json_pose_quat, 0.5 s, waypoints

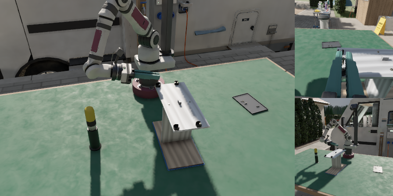R 270 -46 245, 16 97 -18, 99 -16 -1, 6. Camera 1079 -308 745, -78 22 -58, 27 96 0
{"arm": {"position": [0.270, -0.046, 0.245], "rotation": [0.419, -0.588, -0.493, -0.485], "gripper": 0.006}}

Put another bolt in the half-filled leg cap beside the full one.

{"arm": {"position": [0.268, -0.050, 0.224], "rotation": [0.410, -0.596, -0.474, -0.502], "gripper": 0.000}}
